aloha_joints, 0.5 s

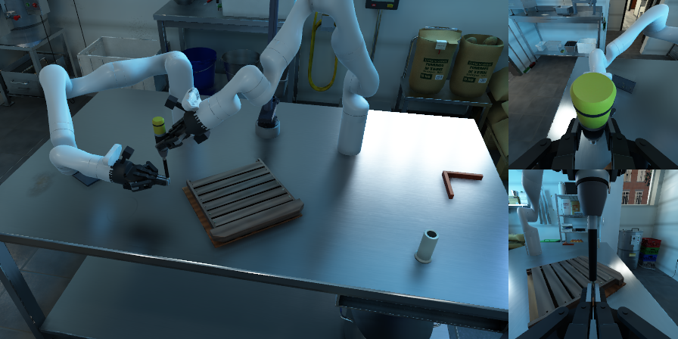R joints -59 91 -65 88 -7 60 115, 521 -243 127, 0 99 -11, 100 0 0, 2. L joints 33 38 0 84 -70 43 -80, 519 -208 273, 7 -81 -58, -100 -8 0, 31. Camera 1415 218 914, -78 -15 -61, -19 98 0
[0.583, 0.658, 0.004, 1.467, -1.221, 0.749, -1.390, 0.37, -1.022, 1.581, -1.137, 1.544, -0.126, 1.050, 2.006, 0.02]

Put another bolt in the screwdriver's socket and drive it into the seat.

[0.596, 0.664, 0.027, 1.477, -1.251, 0.755, -1.360, 0.00, -1.022, 1.581, -1.137, 1.544, -0.127, 1.050, 2.006, 0.00]
